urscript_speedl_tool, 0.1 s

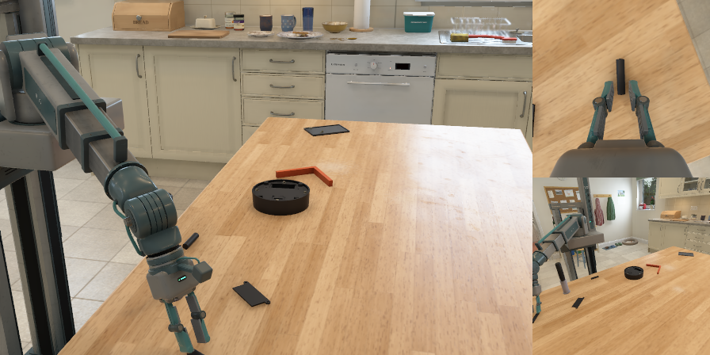R -135 635 896, 29 92 -26, -66 0 -75, 25. Base. Camera 674, -1 36 93, 100 2 0

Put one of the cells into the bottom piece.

speedl(in_tool([-0.004, -0.001, 0.011, 0.00, 0.00, 0.00]), a=5)
rq_move(189)
set_base([0.000, 0.000, 0.00])
